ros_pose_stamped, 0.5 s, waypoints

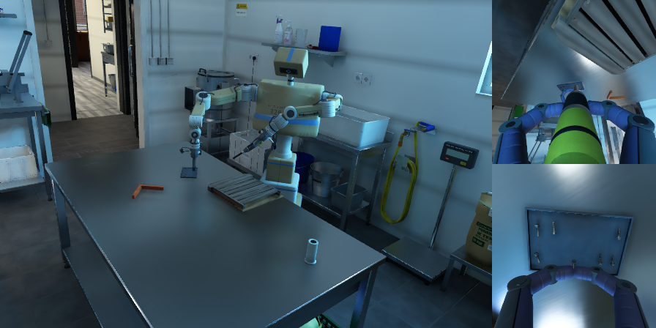R 392 -493 22, 0 -1 -100, -95 -33 1, 0, tips 0 -7 130, 0 6 130. L 397 -161 215, 4 -68 -74, 100 7 -1, 23, tips 0 22 130, 0 -18 130. Base. Camera 2327 196 894, -91 -17 -37, -22 97 7
right_pose: {position: {x: 0.3925, y: -0.4932, z: 0.0223}, orientation: {x: 0.814, y: -0.581, z: 0.003, w: 0.006}}
right_gripper: {position: 0.0000}
right_thumb: {thumb_x: 0.0000, thumb_y: -0.0074, thumb_z: 0.1295}
right_index: {index_x: 0.0000, index_y: 0.0062, index_z: 0.1301}
left_pose: {position: {x: 0.3971, y: -0.1608, z: 0.2153}, orientation: {x: 0.633, y: 0.684, z: -0.251, w: 0.262}}
left_gripper: {position: 0.0234}
left_thumb: {thumb_x: 0.0000, thumb_y: 0.0217, thumb_z: 0.1301}
left_index: {index_x: 0.0000, index_y: -0.0183, index_z: 0.1295}
base: {forward: 0.0000, left: 0.0000, turn_left: 0.000}

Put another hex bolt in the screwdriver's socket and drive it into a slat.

right_pose: {position: {x: 0.3924, y: -0.4893, z: 0.0283}, orientation: {x: 0.780, y: -0.626, z: -0.005, w: -0.001}}
right_thumb: {thumb_x: 0.0000, thumb_y: -0.0047, thumb_z: 0.1276}
right_index: {index_x: 0.0000, index_y: 0.0022, index_z: 0.1281}
left_pose: {position: {x: 0.3971, y: -0.1607, z: 0.2160}, orientation: {x: 0.633, y: 0.684, z: -0.251, w: 0.262}}
left_gripper: {position: 0.0089}
left_thumb: {thumb_x: 0.0000, thumb_y: 0.0026, thumb_z: 0.1187}
left_index: {index_x: 0.0000, index_y: 0.0106, index_z: 0.1085}
